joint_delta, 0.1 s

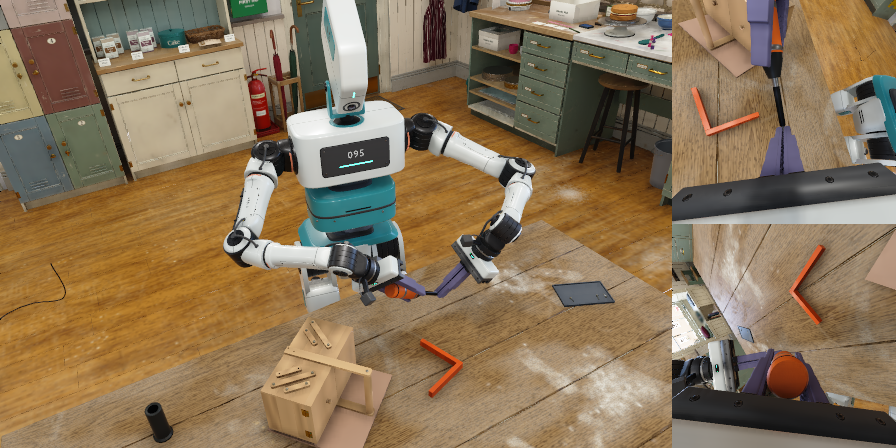R joints 67 25 -65 82 -78 71 -109, 491 40 956, -12 71 -70, -44 -67 -60, 37. L joints 64 47 -67 90 -74 82 -37, 446 140 896, -21 -54 -81, -92 -17 35, 2. Torso joints 369. Base. Camera 1455 -338 1854, -82 16 -55, 25 97 -8

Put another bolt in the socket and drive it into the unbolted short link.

R500499499502499498501464 L504492502496502499504498 B500500500
